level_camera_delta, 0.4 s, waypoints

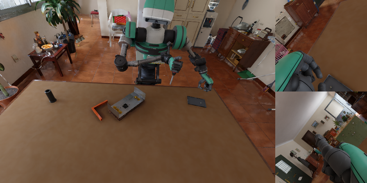R 334 384 680, 83 -9 -55, -56 -12 -82, 0, tips 65 95 80, 22 35 67, 5 32 58, -11 29 52, -27 34 66. L 550 615 717, -6 99 -16, -74 6 67, 3, tips 17 -32 105, 19 -57 106, 7 -44 73, -10 -40 65, -21 -39 59. Base. Camera 1515, 5 68 74, 100 -7 0

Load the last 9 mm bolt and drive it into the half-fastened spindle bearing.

R500500500500500500500t499501500i500502497m500503499r499502498l500502497 L530564506495448507499t500497500i499497502m499500501r500500500l501500500 B500500500
